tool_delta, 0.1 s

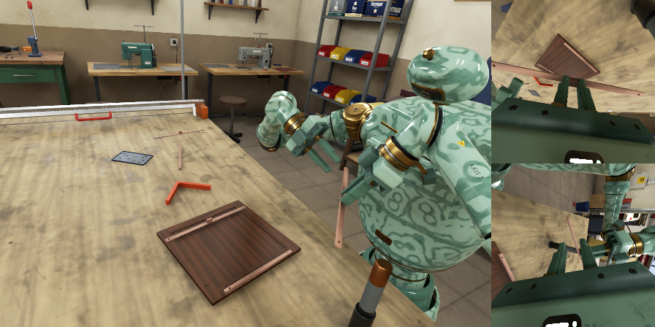R 242 313 656, 61 46 -65, 44 -87 -21, 26. L 249 328 529, -44 87 21, -34 6 -94, 17. Base. Camera 598, 4 45 89, 100 -8 0

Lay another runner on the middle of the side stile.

R501499481500501500500 L499500493500500500484 B500500500
